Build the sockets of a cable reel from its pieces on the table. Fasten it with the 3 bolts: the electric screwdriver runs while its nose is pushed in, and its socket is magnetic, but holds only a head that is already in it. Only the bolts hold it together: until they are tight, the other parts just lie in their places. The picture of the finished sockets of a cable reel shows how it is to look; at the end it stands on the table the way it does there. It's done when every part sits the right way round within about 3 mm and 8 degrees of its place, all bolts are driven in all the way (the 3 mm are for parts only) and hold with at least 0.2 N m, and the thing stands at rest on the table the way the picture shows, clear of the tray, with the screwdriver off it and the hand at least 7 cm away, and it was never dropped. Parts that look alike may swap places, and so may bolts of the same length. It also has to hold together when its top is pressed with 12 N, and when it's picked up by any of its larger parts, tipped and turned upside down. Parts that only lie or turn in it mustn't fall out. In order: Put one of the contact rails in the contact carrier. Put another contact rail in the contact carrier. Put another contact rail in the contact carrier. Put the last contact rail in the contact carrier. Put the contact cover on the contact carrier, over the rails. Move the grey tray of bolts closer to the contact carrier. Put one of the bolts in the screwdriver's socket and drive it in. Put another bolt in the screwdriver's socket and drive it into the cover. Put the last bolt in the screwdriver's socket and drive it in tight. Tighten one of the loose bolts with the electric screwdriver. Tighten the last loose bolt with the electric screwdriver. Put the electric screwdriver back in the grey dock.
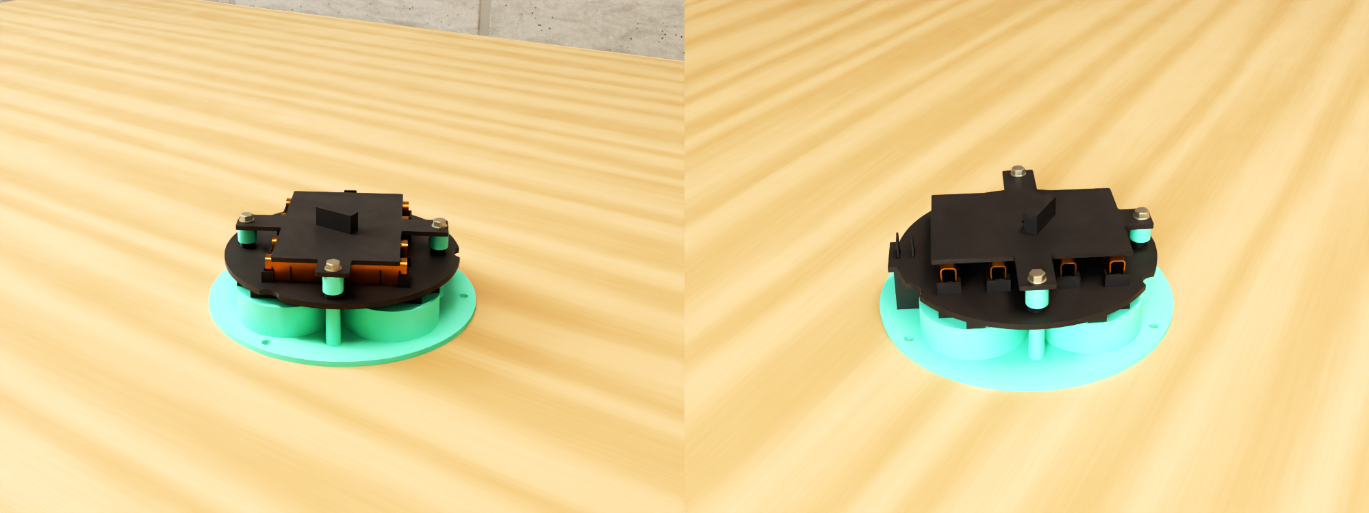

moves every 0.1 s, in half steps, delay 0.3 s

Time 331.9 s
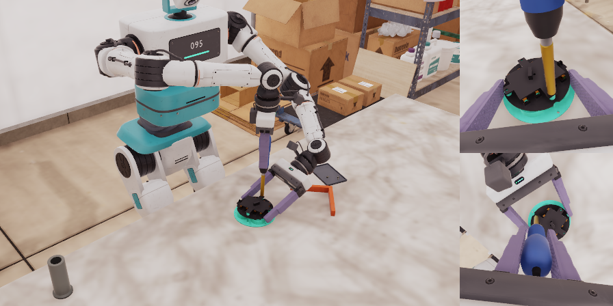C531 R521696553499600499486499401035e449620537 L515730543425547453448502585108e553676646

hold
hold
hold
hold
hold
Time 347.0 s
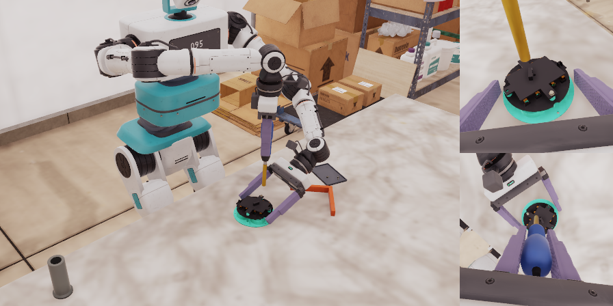C531 R522681546499600499486499401035e447615537 L515730543426547453447501585125e554676647

L527462516
L533452520
L537444524
L539434528
L542430532e532462533
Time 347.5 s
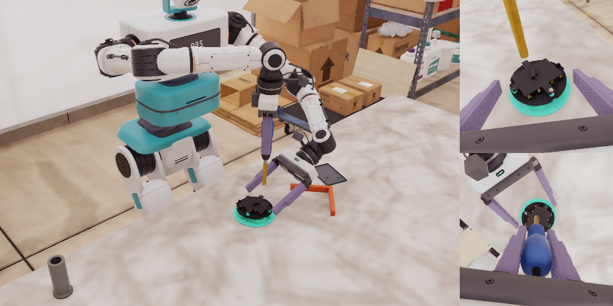C531 R522680545499600499486499401035e447614537 L520723546426548452446501584122e557674650

L545432534501500498500
L549448539508500495500
R500498500 L555470545516498489500
L563496554524494479460
L573518565533490473460
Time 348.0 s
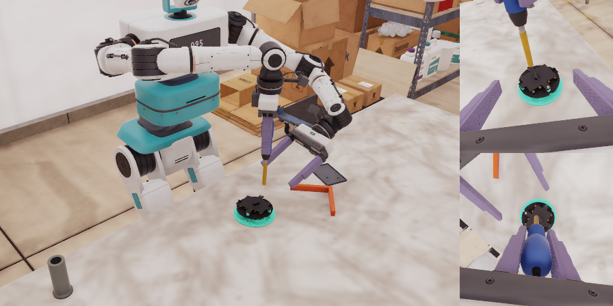C531 R522680545499600499486499401035e447613537 L532705554427549453446501584122e566664659

L582534570538488467460e520446526
L586540570539486463460
L586540570539486463460
L584538569537484462460
L581536567535484461460
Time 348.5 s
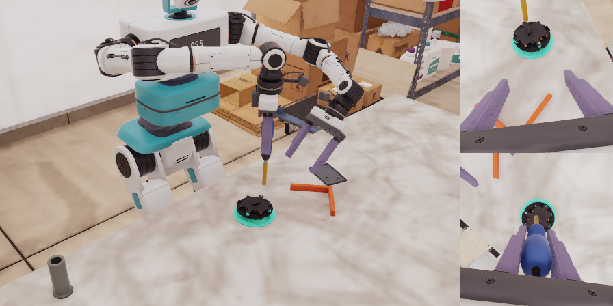C531 R522680545499600499486499401035e447614537 L552708571446577464438493578084e572652668

L578534565533484461460e503470502
L564536557529484464476
L546538544523486469500
L526536527516490477500
L512526512509494485500
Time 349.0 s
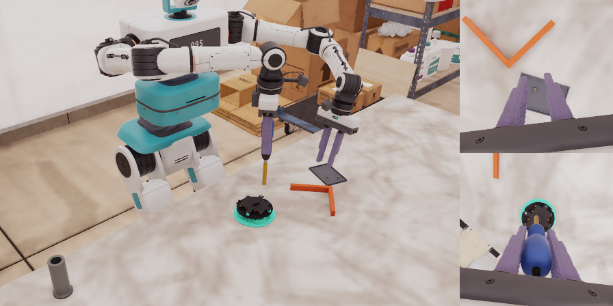C531 R522680545499600499486499401035e447613537 L575718589483598488424495564022e574643671

L503516502505498491500
hold
hold
hold
hold
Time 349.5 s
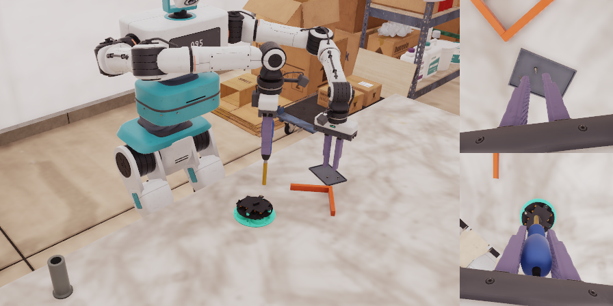C531 R522680545499600499486499401035e447613537 L580726594499600498419500559022e574642669

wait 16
L500502500500500500494
L497508501
L497518501
L497526501500498500494
L500532500
L502526501
L502518501
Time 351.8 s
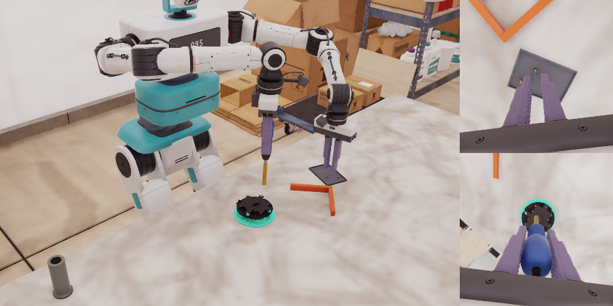C531 R522680545499600499486499401035e447613537 L580728594499600498419500559016e574643668

L500512500
L500506500
L500502500500500500503
L500502500500500500497
hold
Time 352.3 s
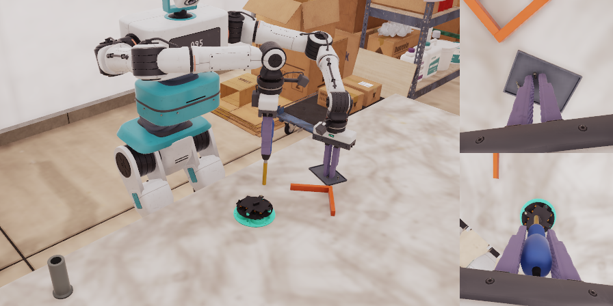C531 R522680545499600499486499401035e447613537 L580734594499600498418500558010e573646667

L500504500500500500495
hold
L503502499500500500497
hold
L500502500500500500497
